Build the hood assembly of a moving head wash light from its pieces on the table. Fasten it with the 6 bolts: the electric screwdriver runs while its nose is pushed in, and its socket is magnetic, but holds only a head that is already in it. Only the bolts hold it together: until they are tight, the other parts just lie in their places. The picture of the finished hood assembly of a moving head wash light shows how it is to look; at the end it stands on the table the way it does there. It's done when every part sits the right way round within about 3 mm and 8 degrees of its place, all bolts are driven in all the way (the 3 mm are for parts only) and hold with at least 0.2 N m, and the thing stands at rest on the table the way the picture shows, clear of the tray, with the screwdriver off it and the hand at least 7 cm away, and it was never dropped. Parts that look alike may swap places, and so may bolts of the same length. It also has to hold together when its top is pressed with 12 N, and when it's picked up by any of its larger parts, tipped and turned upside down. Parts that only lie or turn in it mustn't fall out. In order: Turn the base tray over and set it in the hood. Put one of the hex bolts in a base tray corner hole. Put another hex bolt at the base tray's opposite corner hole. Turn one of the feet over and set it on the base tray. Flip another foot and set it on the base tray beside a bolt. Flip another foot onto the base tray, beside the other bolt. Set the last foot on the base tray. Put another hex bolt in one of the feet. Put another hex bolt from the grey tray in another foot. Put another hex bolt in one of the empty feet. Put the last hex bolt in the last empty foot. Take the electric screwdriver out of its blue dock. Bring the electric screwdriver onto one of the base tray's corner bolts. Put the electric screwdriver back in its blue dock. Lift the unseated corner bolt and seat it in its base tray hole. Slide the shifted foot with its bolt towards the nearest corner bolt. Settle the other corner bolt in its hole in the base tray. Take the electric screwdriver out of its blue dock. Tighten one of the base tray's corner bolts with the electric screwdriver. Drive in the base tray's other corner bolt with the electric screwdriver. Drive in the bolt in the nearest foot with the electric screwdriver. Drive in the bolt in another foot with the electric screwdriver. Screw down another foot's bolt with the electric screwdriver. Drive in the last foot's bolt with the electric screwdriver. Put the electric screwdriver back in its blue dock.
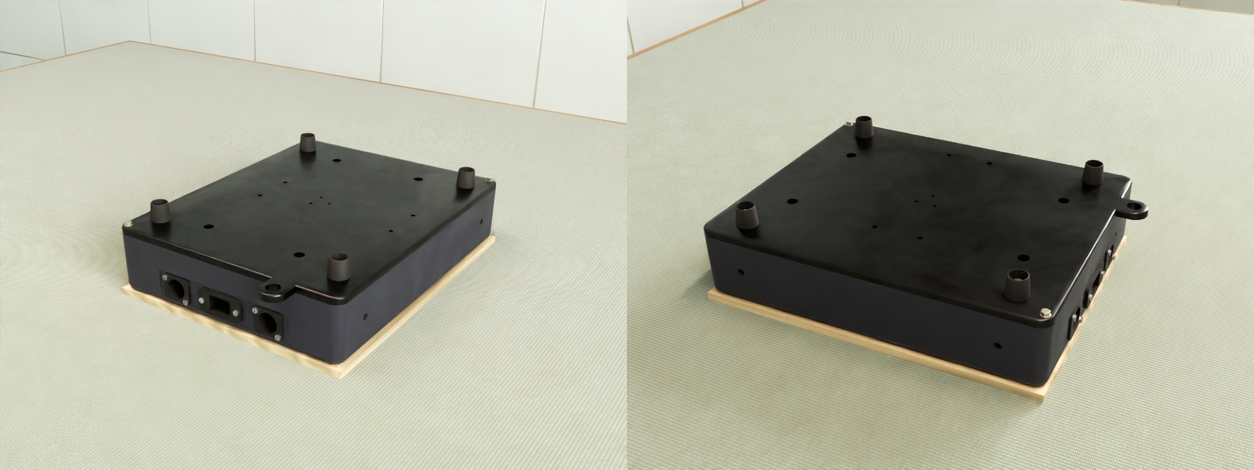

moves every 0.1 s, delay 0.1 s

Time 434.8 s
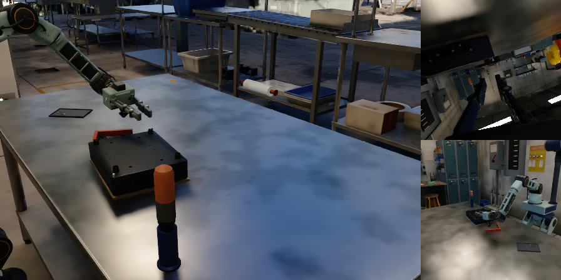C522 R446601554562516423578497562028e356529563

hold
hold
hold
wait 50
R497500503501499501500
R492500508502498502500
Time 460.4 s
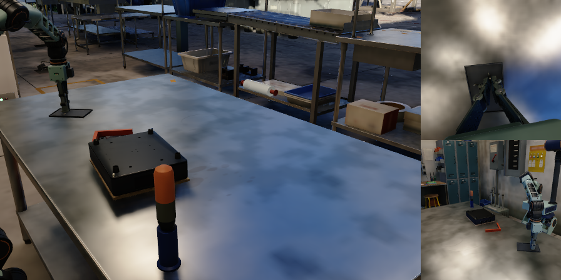C522 R349626649500600498495502600006e347524566

R503489495500506500500
R508488490500511500500
R512489486499516500500
R516491481499522501500
R519493476500526501500
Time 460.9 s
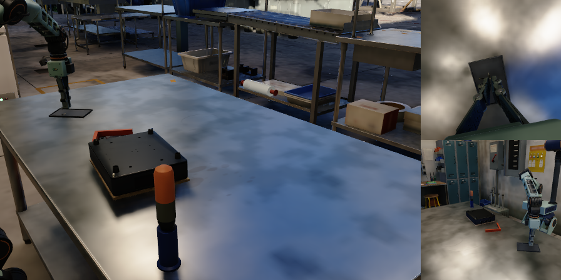C522 R352621646500600499508501600006e348518563

R521493473500529500500
R520494473499529500500
R520495473499529500500
R521495474500529500500
R522494474500530500500
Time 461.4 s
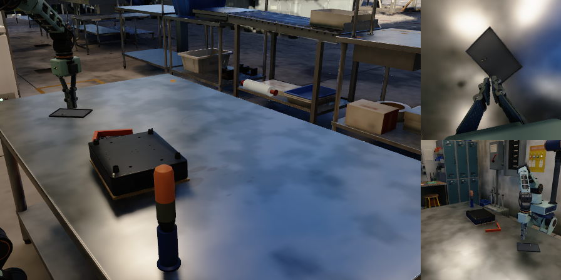C522 R362617632499600499556502583006e351507553

R522495475499529500500
R522495475499528500500
R521495475499529500500
R521494475500529500500
R521495474500529500500
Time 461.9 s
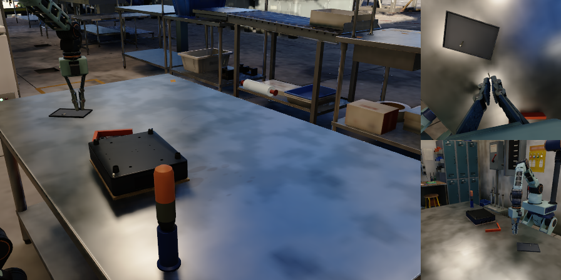C522 R376614616499600500594501535006e352499545

R521495473499529500500
R521495474499529500500
R521495474499529500500
R520496474498529501500
R520496475497529502500
